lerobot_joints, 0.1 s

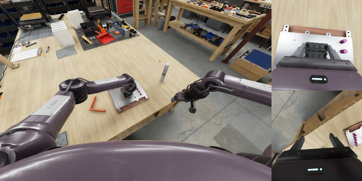R joints 97 74 -115 121 -62 -19 135, 429 -305 155, 26 0 -97, 4 100 1, 88. L joints 67 11 -100 62 -56 -50 -18, 615 91 39, 53 28 -80, 47 -88 0, 76. Torso joints 772. Base. Head 0 55. Camera 127 -2 712, 57 0 -82, 0 -100 0
{"right_j1.pos": 97.0, "right_j2.pos": 73.8, "right_j3.pos": -115.2, "right_j4.pos": 121.1, "right_j5.pos": -62.2, "right_j6.pos": -18.9, "right_j7.pos": 135.4, "right_grip.pos": 80, "left_j1.pos": 66.8, "left_j2.pos": 10.8, "left_j3.pos": -99.6, "left_j4.pos": 62.0, "left_j5.pos": -55.7, "left_j6.pos": -49.6, "left_j7.pos": -17.7, "left_grip.pos": 69, "t1.pos": 772.1, "forward.pos": 0.0, "left.pos": 0.0, "turn_left.pos": 0.0, "pan.pos": -0.1, "tilt.pos": 54.9}

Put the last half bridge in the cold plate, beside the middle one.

{"right_j1.pos": 97.0, "right_j2.pos": 73.9, "right_j3.pos": -115.2, "right_j4.pos": 121.2, "right_j5.pos": -62.3, "right_j6.pos": -18.8, "right_j7.pos": 135.5, "right_grip.pos": 80, "left_j1.pos": 66.8, "left_j2.pos": 11.0, "left_j3.pos": -99.7, "left_j4.pos": 62.1, "left_j5.pos": -55.2, "left_j6.pos": -49.3, "left_j7.pos": -17.8, "left_grip.pos": 80, "t1.pos": 772.0, "forward.pos": 0.0, "left.pos": -0.1, "turn_left.pos": 0.0, "pan.pos": -0.1, "tilt.pos": 54.9}
